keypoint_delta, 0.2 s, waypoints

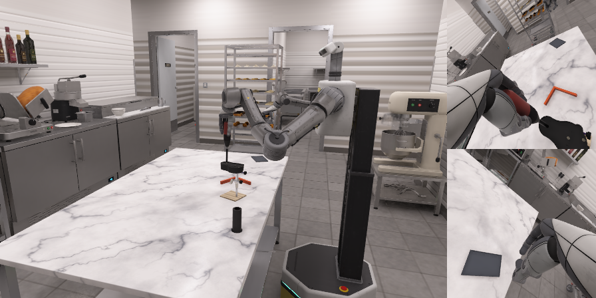R 334 395 2335, 0 100 1, -97 0 23, 3, tips 17 37 122, 18 65 124, 7 47 79, -11 44 72. L 23 317 1602, -1 100 2, 23 3 -97, 29, tips 15 -29 134, 24 -73 135, 7 -75 135, -11 -68 131. Base. Camera 1424, 0 24 97, 100 0 0

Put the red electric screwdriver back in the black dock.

R501501500504499499495499501t500500500i500500500m500500500r500500500 L501486499494499517502499486t497457481i498527490m499517493 B500501500
